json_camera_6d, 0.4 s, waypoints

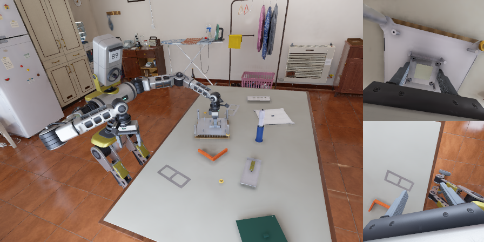R -250 113 1021, 9 85 52, -100 7 6, 82. L 249 15 1527, 10 85 51, -17 52 -84, 67. Base. Camera 873, -9 -85 -52
{"right": {"position": [-0.250, 0.113, 1.021], "rotation": [-0.009, 0.521, -0.853, -0.996, 0.074, 0.056], "gripper": 0.082}, "left": {"position": [0.249, 0.015, 1.527], "rotation": [0.981, -0.002, -0.196, -0.166, 0.521, -0.837], "gripper": 0.067}, "base": [0.000, 0.000, 0.000]}

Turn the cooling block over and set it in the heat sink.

{"right": {"position": [-0.250, 0.113, 1.021], "rotation": [-0.009, 0.521, -0.854, -0.996, 0.074, 0.056], "gripper": 0.082}, "left": {"position": [0.248, 0.015, 1.528], "rotation": [0.983, -0.013, -0.184, -0.151, 0.520, -0.840], "gripper": 0.055}, "base": [0.000, 0.000, 0.000]}
